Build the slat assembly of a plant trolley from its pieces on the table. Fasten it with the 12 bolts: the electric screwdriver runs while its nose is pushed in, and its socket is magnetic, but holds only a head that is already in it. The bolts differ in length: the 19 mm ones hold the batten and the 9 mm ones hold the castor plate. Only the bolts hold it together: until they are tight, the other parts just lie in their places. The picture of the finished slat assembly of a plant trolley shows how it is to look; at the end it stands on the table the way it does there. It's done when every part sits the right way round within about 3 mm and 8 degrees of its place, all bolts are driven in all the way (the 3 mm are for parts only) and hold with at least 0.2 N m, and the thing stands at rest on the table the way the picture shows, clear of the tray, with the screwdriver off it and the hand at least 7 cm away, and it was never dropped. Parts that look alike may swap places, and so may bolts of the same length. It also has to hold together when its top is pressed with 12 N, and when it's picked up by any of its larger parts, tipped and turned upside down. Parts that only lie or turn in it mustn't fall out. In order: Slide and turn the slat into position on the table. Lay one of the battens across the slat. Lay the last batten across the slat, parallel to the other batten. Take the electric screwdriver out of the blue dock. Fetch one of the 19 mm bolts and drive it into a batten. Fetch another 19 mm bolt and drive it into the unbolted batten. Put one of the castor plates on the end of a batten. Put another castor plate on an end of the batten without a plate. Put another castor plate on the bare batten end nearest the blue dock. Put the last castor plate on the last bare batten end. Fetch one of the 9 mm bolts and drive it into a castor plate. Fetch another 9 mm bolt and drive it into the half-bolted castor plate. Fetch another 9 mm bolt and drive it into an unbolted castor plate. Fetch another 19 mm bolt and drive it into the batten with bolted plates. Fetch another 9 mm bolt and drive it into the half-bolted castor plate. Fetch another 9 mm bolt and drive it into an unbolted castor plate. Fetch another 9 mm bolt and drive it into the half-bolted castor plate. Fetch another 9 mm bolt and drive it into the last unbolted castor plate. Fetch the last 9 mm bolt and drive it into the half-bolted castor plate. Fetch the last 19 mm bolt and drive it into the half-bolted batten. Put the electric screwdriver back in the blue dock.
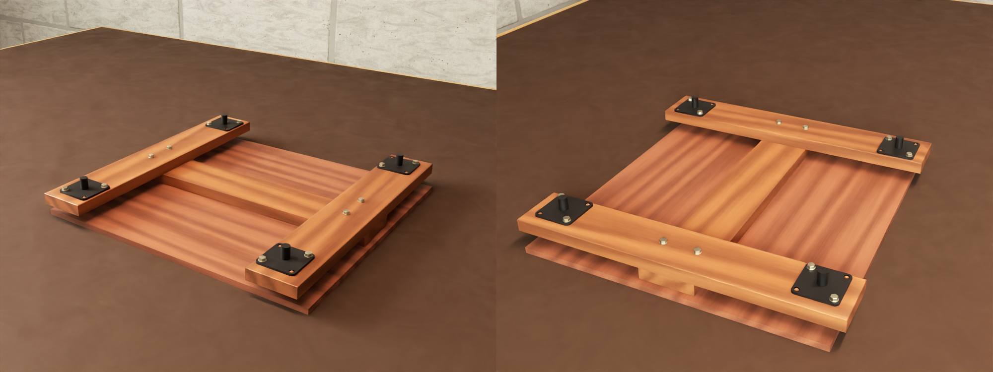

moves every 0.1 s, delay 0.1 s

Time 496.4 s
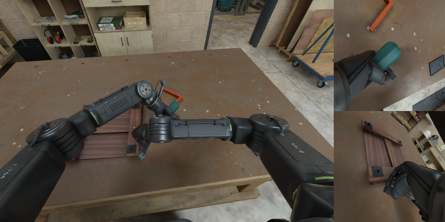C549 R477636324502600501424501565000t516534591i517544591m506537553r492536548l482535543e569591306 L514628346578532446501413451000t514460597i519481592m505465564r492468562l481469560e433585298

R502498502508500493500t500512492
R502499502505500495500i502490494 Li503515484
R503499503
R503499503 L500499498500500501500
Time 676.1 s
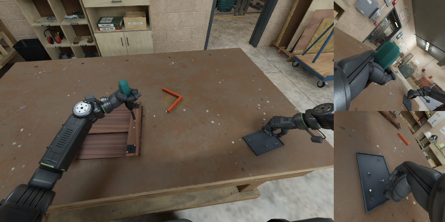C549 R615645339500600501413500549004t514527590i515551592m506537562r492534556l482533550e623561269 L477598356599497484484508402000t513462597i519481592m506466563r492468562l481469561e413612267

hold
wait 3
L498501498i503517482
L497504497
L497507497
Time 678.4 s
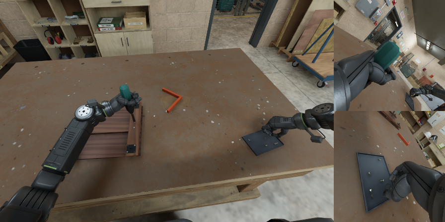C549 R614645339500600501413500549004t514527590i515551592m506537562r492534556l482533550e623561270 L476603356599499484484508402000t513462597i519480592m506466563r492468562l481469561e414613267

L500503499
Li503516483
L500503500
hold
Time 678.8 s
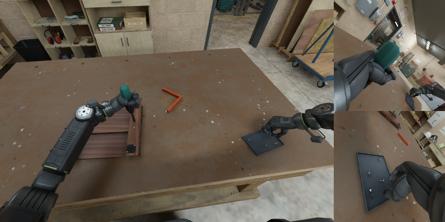C549 R614645339500600501413500549004t514527590i515551592m506537562r492534556l482533550e623561270 L477604356599499484484508402000t514462597i519480592m506466563r492468562l481469561e414613267

L499503501
hold
L498503500
L497503500i503516483
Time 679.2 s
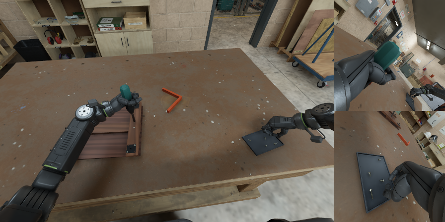C549 R614645339500600501413500549004t514527590i515551592m506537562r492534556l482533550e623561270 L477604356599499484484508402000t514462597i519480592m506466563r492468562l481469561e414613267

L497503499
hold
L497503498
L497503497
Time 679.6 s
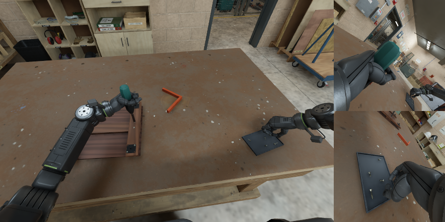C549 R614645339500600501413500549004t514527590i515551592m506537562r492534556l482533550e622561270 L476604356599499484485508402000t514462597i519480592m506466563r492468562l481469561e414613267

L498503497
L499503497
L500503497
Li503516484
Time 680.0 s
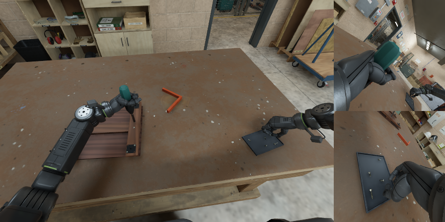C549 R614645339500600501413500549004t514527590i515551592m506537562r492534556l482533550e623561270 L476604356599499484484508402000t514462597i519480592m506466563r492468562l481469561e414613267

hold
hold
Li504517481
Li504518481
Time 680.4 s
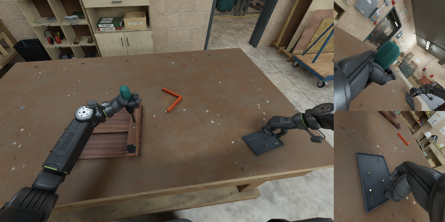C549 R614645339500600501413500549004t514527590i515551592m506537562r492534556l482533550e623561270 L476604356599499484484509402000t513462597i518480593m506466563r492468562l481469561e414614266

L499502499
Li503516483e544521497
L499503499i503517482
L499505500
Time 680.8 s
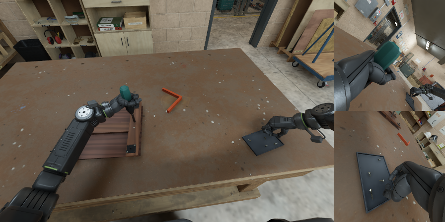C549 R614645339500600501413500549004t514527590i515551592m506537562r492534556l482533550e623561269 L477604356599499484484509402000t513462597i518480593m506466563r492468562l481469561e417615266

hold
L499503500
hold
hold
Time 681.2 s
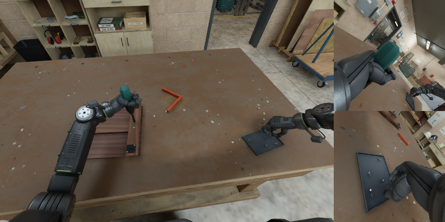C549 R614645339500600501413500549004t514527590i515551592m506537562r492534556l482533550e623561270 L476604356599499484484509402000t513462597i518480592m506466563r492468562l481469561e425618266

L499503499
L499504499
hold
hold
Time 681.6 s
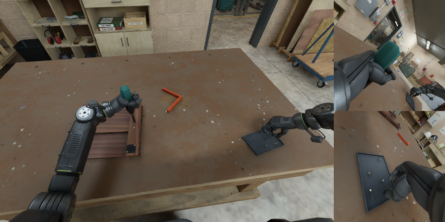C549 R614645339500600501413500549004t514527590i515551592m506537562r492534556l482533550e623561270 L477604356599499484484508402000t513462597i518480592m506466563r492468562l481469561e425619266

Li503516483
hold
hold
hold
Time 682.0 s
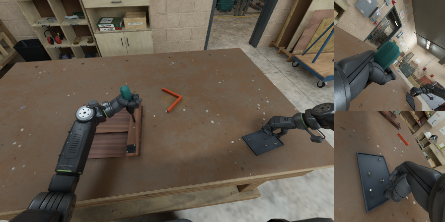C549 R614645339500600501413500549004t514527590i515551592m506537562r492534556l482533550e623561270 L477605356599500484484509402000t513462597i518480592m506466563r492468562l481469561e425619266

Le509503499
hold
L499503499
L499504499
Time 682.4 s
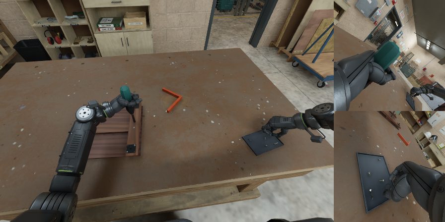C549 R614645339500600501413500549004t514527590i515551592m506537562r492534556l482533550e623561270 L477605356599499484484509402000t513462597i518480592m506466563r492468562l481469561e426619266

Li503516484
hold
hold
L499504499i504517481
